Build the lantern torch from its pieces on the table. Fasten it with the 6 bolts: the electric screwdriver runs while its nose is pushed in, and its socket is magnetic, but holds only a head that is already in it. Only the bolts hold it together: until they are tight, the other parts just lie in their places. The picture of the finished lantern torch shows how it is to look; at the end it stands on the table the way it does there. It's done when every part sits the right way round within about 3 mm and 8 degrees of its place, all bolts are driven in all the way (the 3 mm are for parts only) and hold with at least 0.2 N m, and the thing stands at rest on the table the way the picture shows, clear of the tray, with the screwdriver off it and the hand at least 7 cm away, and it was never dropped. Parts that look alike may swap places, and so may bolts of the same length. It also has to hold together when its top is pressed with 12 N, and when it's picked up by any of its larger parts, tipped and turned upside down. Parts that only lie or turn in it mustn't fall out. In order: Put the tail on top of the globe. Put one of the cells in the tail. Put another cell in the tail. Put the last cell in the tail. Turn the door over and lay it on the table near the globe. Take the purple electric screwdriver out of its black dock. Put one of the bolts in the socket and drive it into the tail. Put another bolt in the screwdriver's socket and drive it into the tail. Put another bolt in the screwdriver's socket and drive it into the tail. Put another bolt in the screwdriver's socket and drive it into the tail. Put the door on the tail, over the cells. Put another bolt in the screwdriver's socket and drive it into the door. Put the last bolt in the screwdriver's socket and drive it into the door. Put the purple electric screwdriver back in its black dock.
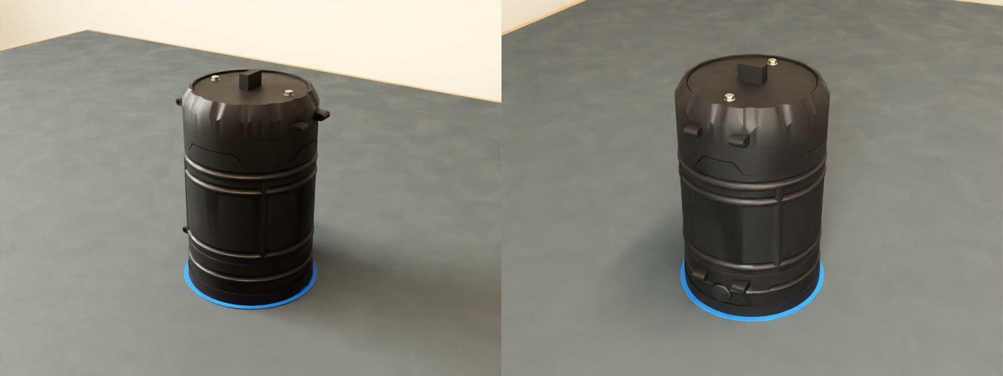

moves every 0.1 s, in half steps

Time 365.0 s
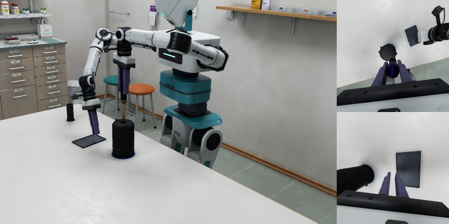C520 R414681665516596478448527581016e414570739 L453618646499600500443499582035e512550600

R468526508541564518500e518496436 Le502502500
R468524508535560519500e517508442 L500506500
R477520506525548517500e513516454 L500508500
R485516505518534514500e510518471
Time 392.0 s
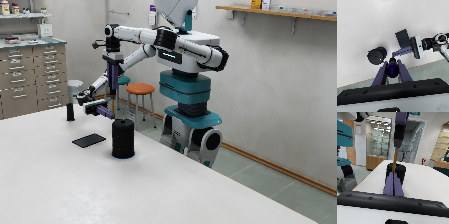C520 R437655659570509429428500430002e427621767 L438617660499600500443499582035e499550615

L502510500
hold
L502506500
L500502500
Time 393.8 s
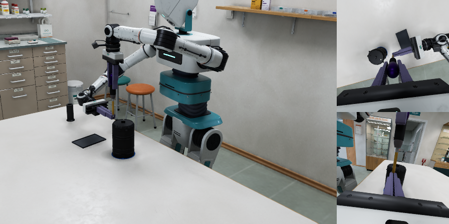C520 R437654659569509429428500430009e427621767 L439616660499600500443499582035e499550615

L500502500
hold
hold
L500492500
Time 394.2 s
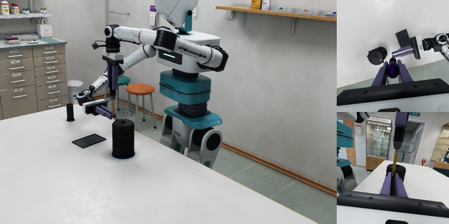C520 R437654659570508429428500430013e427621767 L439617660499600500443499582035e499550615

L500486500
L500478498
L503470494
L510468482
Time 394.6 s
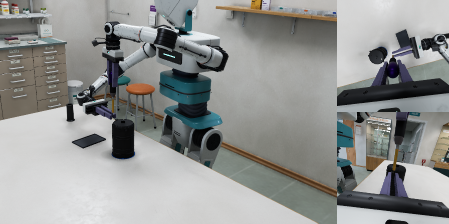C520 R437654659570508429428500430013e427621767 L439613660499600500443499582035e499549615

L516472469
L523482454
L532490441
L536496432
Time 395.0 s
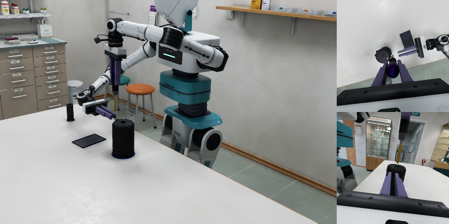C520 R437654659570508429428500430013e427621767 L444609650499600500443499582035e506547607

L536500430e550500455
L535502433
L532500439
L526500450
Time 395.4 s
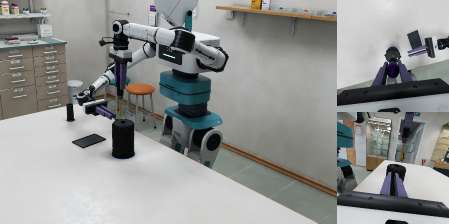C520 R437654659570508429428500430013e427622767 L451609635498600500443499582035e517548597

L519500463
L510500480
L503498493
hold
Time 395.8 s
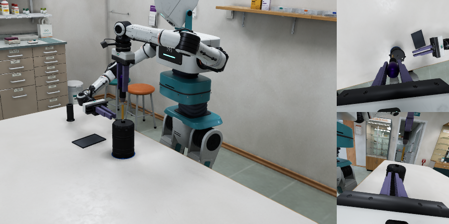C520 R437654659570508429428500430013e427622767 L454609629499600500443499582035e521549595

hold
hold
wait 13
L500502500
L502506502
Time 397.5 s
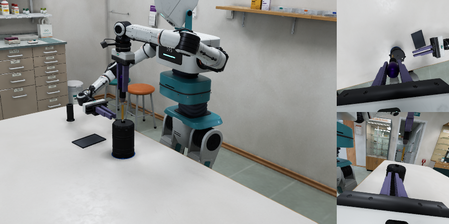C520 R437654659570508429428500430013e427622767 L454610629499600500443499582035e520549595

L502512502
L502516502
L502518502
L500514502
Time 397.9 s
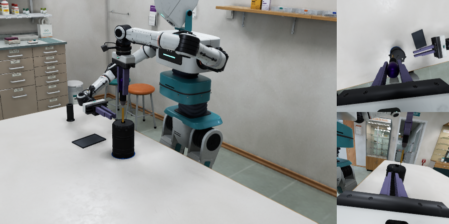C520 R437654659570508429428500430013e427622767 L454614630499600500443499582035e520551594

L500508500
L500504500
L500502500
hold
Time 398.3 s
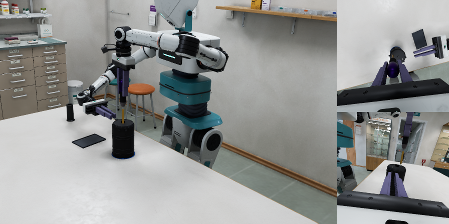C520 R437654659570508429428500430013e427622767 L454615630499600500443500582035e520552594

L500500500
hold
L500500500
hold
hold
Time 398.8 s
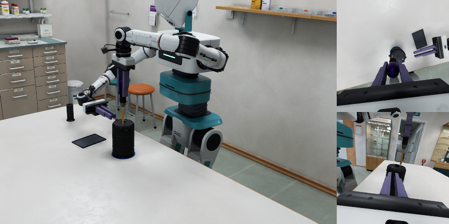C520 R437654659570508429428500430013e427622767 L454616630499600500443499582035e520552594

hold
L500500500
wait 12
R500500502500500500534 L500500500
R495500507
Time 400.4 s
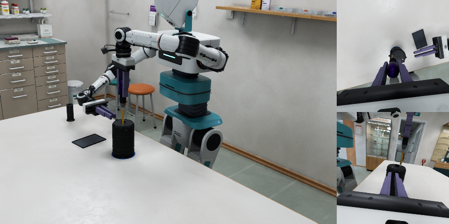C520 R437654659570508429428500430013e427622767 L454616630499600500443499582035e520552594

R487498516502500502540 L500502500
R477498526505500505540 L500504500
R469498533507500505540 L500506500
R468498537507500505527 L500506500
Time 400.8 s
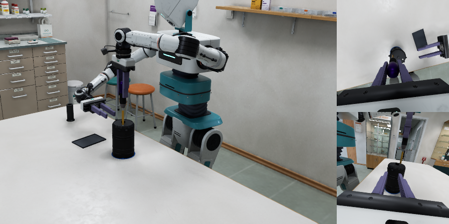C520 R433654664569513429428501430049e426619770 L454617630499600500443499582035e520553593

R469498533505500505500 L500508500
R479500524503500505500 L500508500
R487502516 L500508500
L500508500
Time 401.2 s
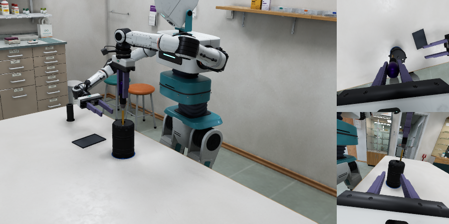C520 R428654670568517429428500431054e425616773 L454617630499600500443500582035e520553593

L500510500
hold
R498500500502500500500
hold
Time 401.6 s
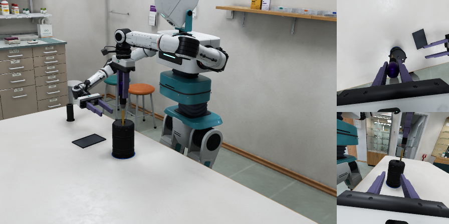C520 R427654670568517429428500431054e425616773 L454617630499600500443500582035e520553593

hold
L500508500
hold
L500510500
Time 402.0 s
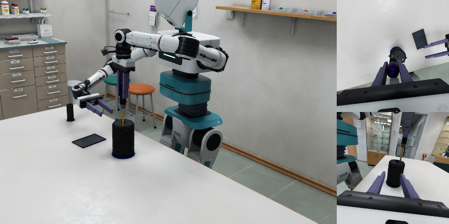C520 R427654670568518429428501431054e425616773 L454617630499600500442500582035e520553593

hold
hold
hold
hold
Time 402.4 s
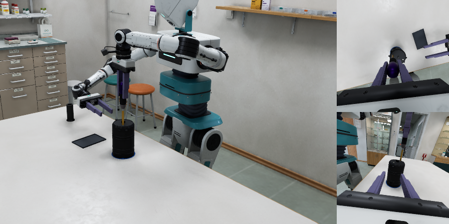C520 R427654670568518429428500431054e425616773 L454618630499600500442500582035e520553593

L500510500
hold
hold
hold
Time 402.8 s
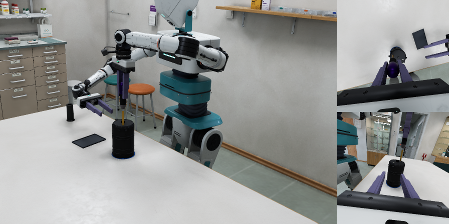C520 R427654670568518429428500431054e425616773 L454618630499600500442500582035e520553593

hold
hold
L500510500
hold
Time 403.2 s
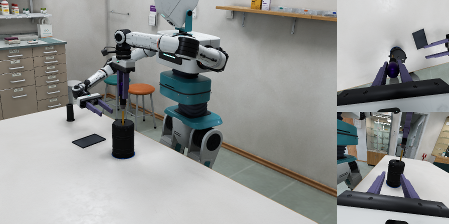C520 R427654670568518429428500431054e425616773 L454618630499600500443500582035e520553593

hold
hold
L500510500
hold
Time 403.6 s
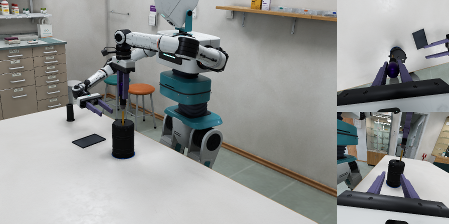C520 R427654670568518429428500431054e425616773 L454618630499600500442500582035e520553593

hold
hold
L500510500
hold
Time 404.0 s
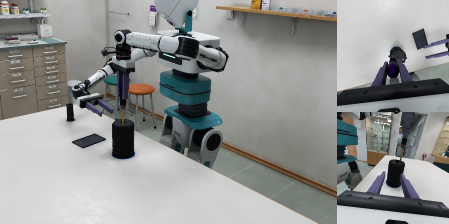C520 R427654670568518429428500431054e425616773 L454618630499600500442500582035e520553593

hold
L500510500
hold
hold
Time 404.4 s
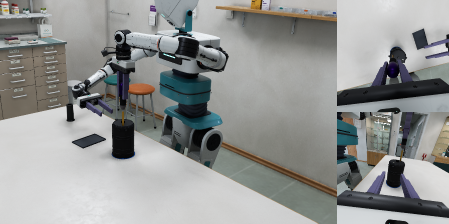C520 R427654670568518429428500431054e425616773 L454619630499600500442500581035e520554593

hold
L500510500
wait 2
L500512500
hold
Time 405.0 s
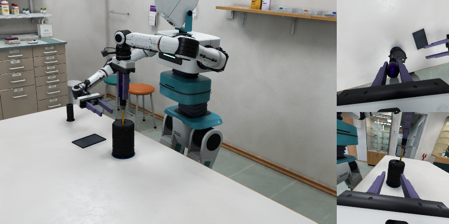C520 R427654670568518429428500431054e425616773 L454619630499600500443500582035e520554593

hold
hold
hold
hold
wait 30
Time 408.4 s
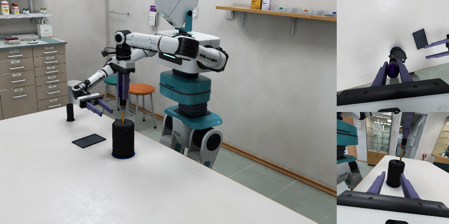C520 R427654670568518429428500431054e425616773 L454619630499600500443500582035e520554593

hold
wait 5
L500508500
L500504500
L500498500
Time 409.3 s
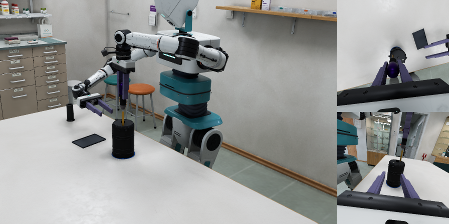C520 R427654670568518429428501431054e425616773 L454618630499600500442500582035e520553593

L500490500e504488501
L502480500
L499464506
R502502500 L493458515
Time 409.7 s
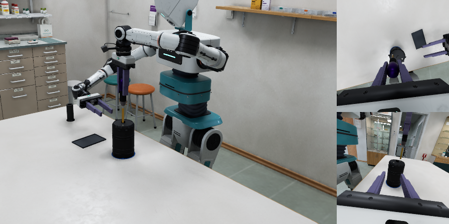C520 R427654670568518429428501431054e425616773 L454613630499600500443499582035e520551594

L484464528
L476470540
L467476555
L460484570
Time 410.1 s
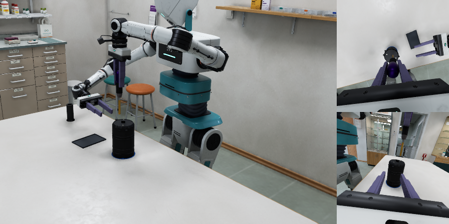C520 R427654670568518429428501431054e425616773 L448607641499600500443500582035e513547601

L457496577
L456508579500500502500e448496559
L462524572
L470538559
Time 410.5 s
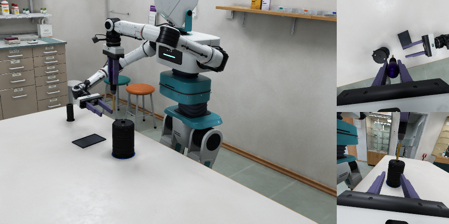C520 R427654670568518429428501431054e425616773 L439611658499600499443500582035e501547613

L478554543
L484568528
L491576515
L499580506
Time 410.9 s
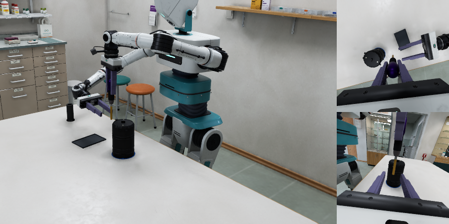C520 R427654670568518429428501431054e425616773 L436626663499600500443499582035e496554617

L502582502e491534496
R500500500 L500580500
L502570500
L502556500
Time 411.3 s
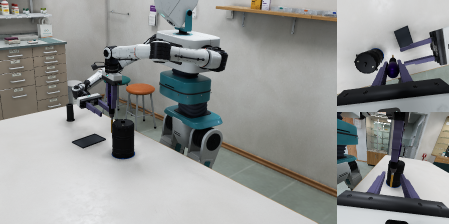C520 R427654670568518429428501431054e425616773 L436644663499600500443499582035e494562616

L500542500
L500528502
L500514500
hold
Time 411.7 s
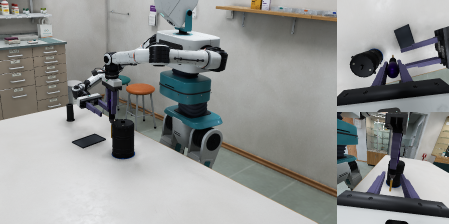C520 R427654670568518429428501431054e425616773 L436649663499600500443499582035e493566616

L500498500
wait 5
R502500498
R505502495
R510504490
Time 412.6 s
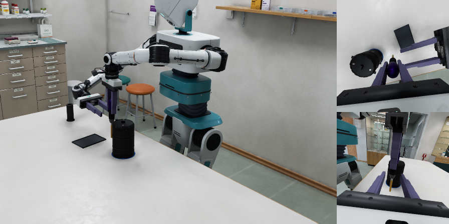C520 R428654670568518429428501431054e425616773 L436649663498600500443499582035e493566616

R515504485
R521504478
R525506474
R527508475
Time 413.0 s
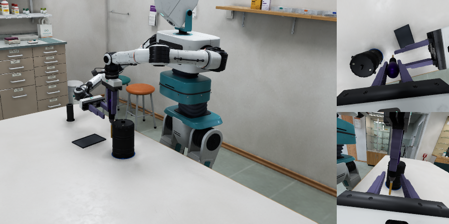C520 R432655665568518429428501431054e426618771 L436649663499600500443499582035e493566616

R527506475
R523504478
R518504483
R511504488
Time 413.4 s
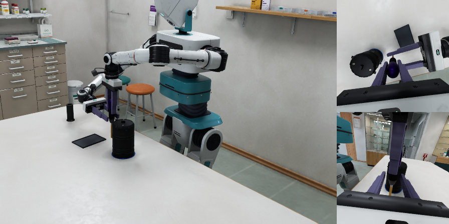C520 R437657660569518429428501430054e426620769 L436649663499600500443499582035e493566616

R506502491
R503500496
hold
hold
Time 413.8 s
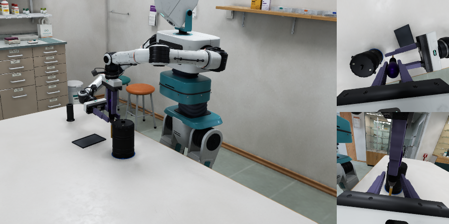C520 R438657659568518429428501431054e427620769 L436649663499600500443499582035e493566616

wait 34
R500500500500500500460
R500500500500500500460
R500500500500500500460
hold
R500500500500500500460
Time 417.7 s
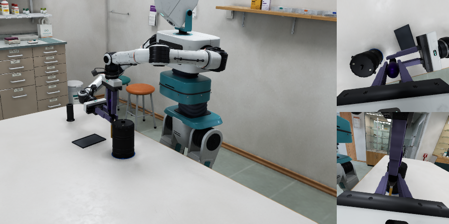C520 R438657659568518429428501431029e427620769 L436649663498600500443499582035e493566616

R500500498500500500471
hold
hold
hold
hold
hold
hold
hold
hold
hold
hold
hold
R500500500500500500500
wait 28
L502500502500500500517
hold
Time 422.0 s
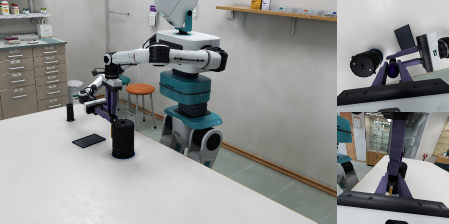C520 R438657659569518429428500430029e427620769 L436649663498600500443499582035e493566617

hold
hold
L500498498
L500492498
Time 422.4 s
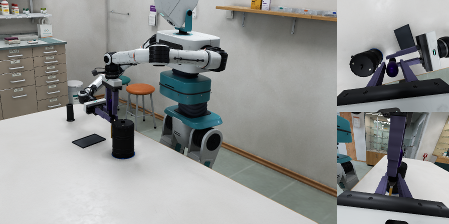C520 R438657659568518429428501431029e427620768 L436649664498600500443499582052e493566617

L500482498
L500468500
L500452500
L500436500
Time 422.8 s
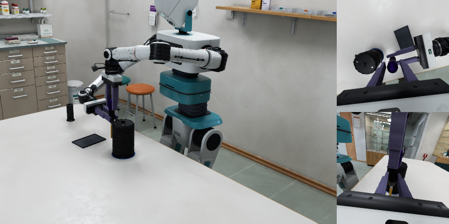C520 R438657659568518429428500430029e427620768 L436642663498600500443499582052e494562616

L502428498
L503424494
L508426489e515460497
R500498500 L517438475
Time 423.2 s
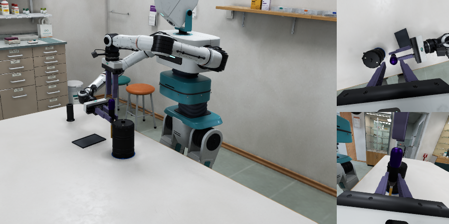C520 R438657659568518429428500430029e427620768 L437626662498600500443499582052e497554616

R497496504500502500500 L528452461
R490494510500504500500 L539466444
R480488519500508500500 L547476434
R468482530500512500500 L553486427
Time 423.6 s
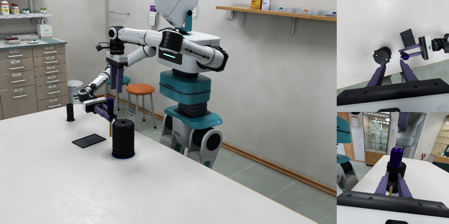C520 R436656661566518427426500433029e427619772 L445617650498600500443499582052e506550606

R455478542500516500500e501472557 L554492423e566496445
R443474554500520500500 L554496421
R435472563500524500500 L556496419
R432472566502524500500 L556498419
